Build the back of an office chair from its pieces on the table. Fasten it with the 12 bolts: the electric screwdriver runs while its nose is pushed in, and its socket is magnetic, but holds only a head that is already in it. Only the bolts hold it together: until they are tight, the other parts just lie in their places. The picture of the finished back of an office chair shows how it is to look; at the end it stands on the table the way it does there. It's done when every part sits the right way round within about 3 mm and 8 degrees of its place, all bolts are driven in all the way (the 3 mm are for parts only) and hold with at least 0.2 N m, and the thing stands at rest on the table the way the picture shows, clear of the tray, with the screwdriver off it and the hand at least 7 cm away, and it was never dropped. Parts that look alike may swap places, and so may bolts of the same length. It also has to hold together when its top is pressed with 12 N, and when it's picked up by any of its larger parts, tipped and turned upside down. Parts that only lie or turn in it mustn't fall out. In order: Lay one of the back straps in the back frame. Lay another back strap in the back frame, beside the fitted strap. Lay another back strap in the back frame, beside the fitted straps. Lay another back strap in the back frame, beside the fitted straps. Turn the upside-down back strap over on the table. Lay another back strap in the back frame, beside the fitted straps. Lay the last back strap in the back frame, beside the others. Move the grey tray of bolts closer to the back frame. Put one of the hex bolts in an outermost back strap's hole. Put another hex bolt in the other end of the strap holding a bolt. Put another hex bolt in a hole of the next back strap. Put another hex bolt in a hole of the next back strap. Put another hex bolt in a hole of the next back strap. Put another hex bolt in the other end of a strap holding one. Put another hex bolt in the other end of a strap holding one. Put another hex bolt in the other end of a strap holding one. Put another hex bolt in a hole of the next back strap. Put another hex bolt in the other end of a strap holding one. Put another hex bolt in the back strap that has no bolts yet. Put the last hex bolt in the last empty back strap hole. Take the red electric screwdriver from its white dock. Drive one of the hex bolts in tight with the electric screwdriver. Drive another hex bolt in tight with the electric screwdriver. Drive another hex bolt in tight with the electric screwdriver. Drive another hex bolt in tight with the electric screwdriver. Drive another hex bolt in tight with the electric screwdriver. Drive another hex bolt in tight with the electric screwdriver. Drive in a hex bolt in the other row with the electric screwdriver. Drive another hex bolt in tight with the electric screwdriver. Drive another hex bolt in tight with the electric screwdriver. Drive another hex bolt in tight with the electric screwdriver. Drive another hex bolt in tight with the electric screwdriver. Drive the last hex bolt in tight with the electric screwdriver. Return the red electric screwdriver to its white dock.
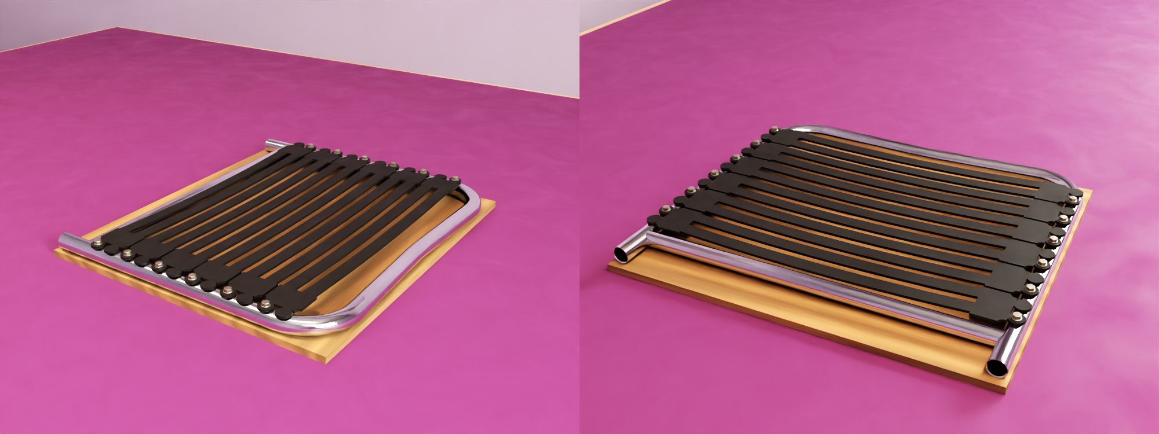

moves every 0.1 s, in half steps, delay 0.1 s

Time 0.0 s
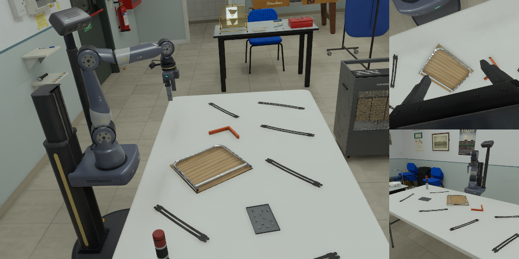C529 R457661634500600500509500600110e376600613

R500500498
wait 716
R498496500
R498488500e500490500
R500474498e500474500
R500460498e500458500
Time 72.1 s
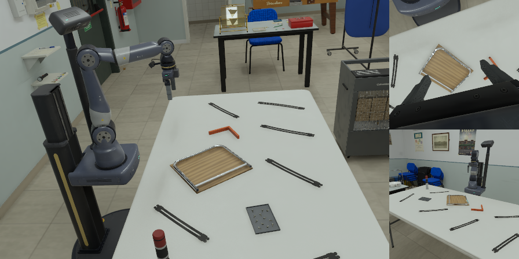C529 R457659634500600500509500600110e375599613

R500450498e500448500
R500442498e500440500
R500438498e500432500
R498442500e500428500
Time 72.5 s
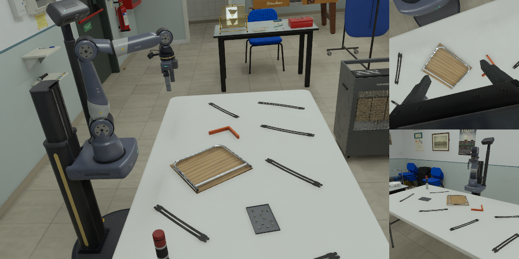C529 R457648634500600500509500600110e376590613

R498446500e500426500
R500456498e500430500
R500472498e500442500
R500486498e500460500
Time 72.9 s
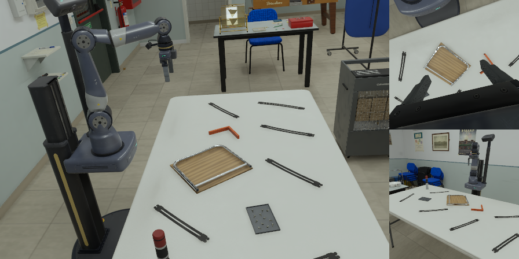C529 R457637634500600500509500600110e375580613

hold
hold
hold
hold
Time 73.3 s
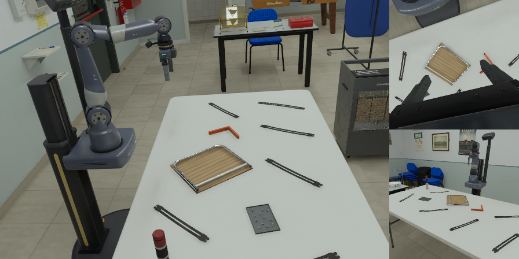C529 R457636634500600500509500600110e376575613

hold
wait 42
R498500498500500500460
R497502486500502500460
R497506470500506500460
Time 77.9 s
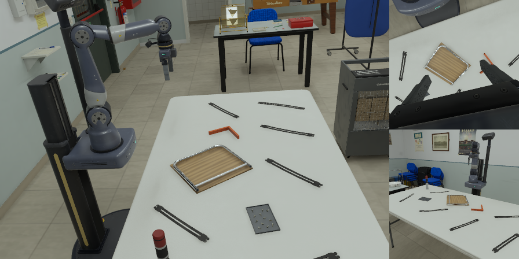C529 R457636634500600500509500600105e375575613

R494522450500510500460
R491542432500512500460
R491558420500514500466
R494566416500514500500
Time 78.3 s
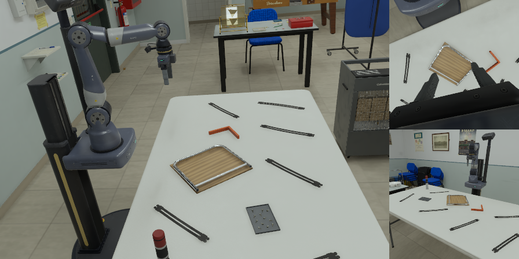C529 R456641623500600500516500599069e373575613

R493566418500514500500
R491562422498514500500
R491562424498514498500
R491566424500514498500
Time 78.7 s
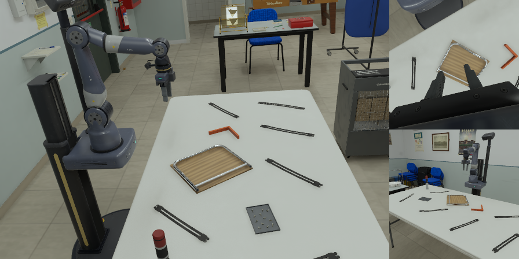C529 R454656606499600500526500596044e374575612

R489566426500512500500
R487566426498512500500
R485568425498514500500
R483566425498514500500
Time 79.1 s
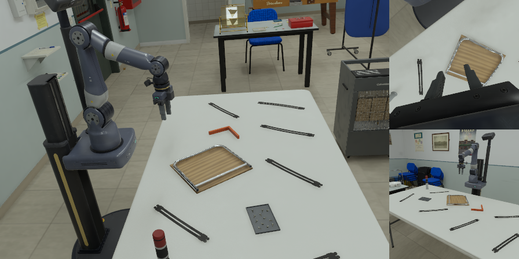C529 R452671590500600501536499593044e379575610

R487566424498512500500
R489570426498512500500
R491568426498512500500
R493566426500512500500
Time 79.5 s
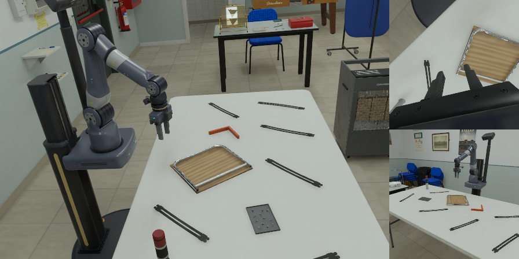C529 R449686573500600501545500589044e388577604

R491568426500512500500
R491570428498514498500
R493568432498512498500
R495568432498512500500
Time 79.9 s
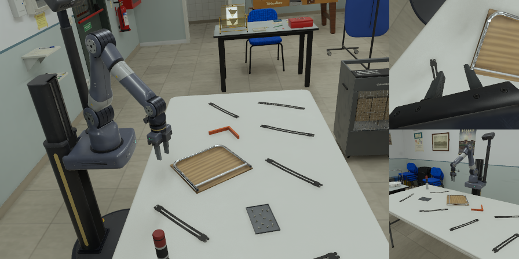C529 R447701558500600501553499585044e399582592

R497572432498514500500
R497574432498514500500
R495574432500514500500
R491572434500514500500
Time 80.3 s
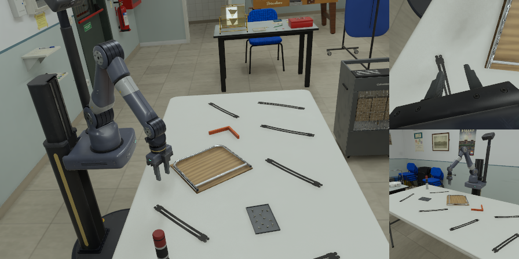C529 R446717543500600500562500579044e409591577

R491566440498512500500
R494556450498510500500
R497540466498508498500
R497528480498506498500
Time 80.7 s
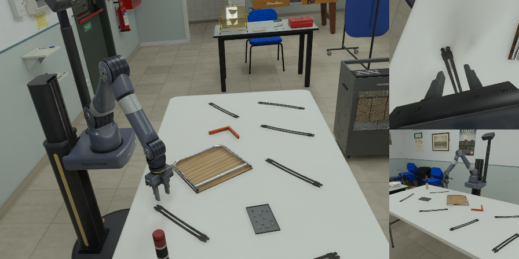C529 R444731530499600501569500573044e414602564

R498512492
R500502498
R500498500500500500500
hold
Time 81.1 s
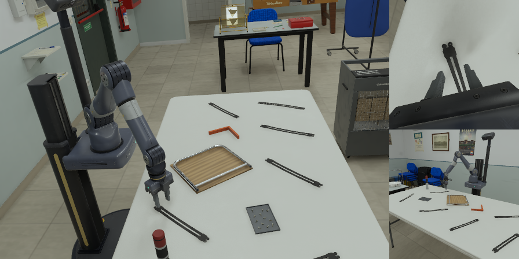C529 R444735527500600500571500571044e415605561

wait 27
R500506500
R502522498
R504534496
R504538494
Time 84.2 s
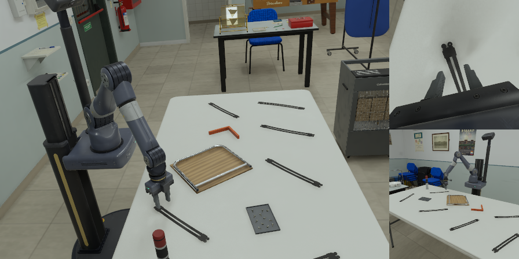C529 R444737527500600500571500571044e416606560

R504532494
R502526496
R500518498
R498512500
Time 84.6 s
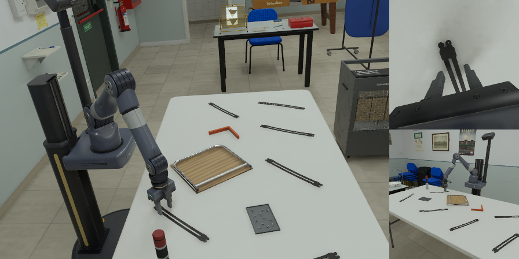C529 R445745525500600500571500571044e419612556

R498508500
hold
R500500500
R500500502500500500494
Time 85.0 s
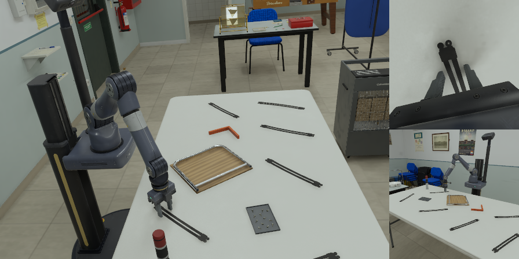C529 R445747525500600500571500571044e419614555

hold
hold
R498498500500500500494
hold
